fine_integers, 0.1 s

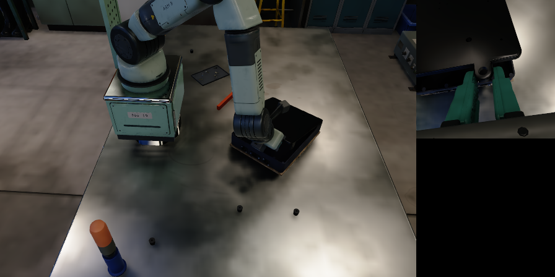R 409 -185 139, 37 50 -78, 80 -60 -1, 22. Camera 266 -872 831, -5 70 -71, 100 7 -1
40896,-18484,13938,-24235,-12102,-8448,2156

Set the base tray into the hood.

40533,-19107,11438,-24272,-12101,-8486,0
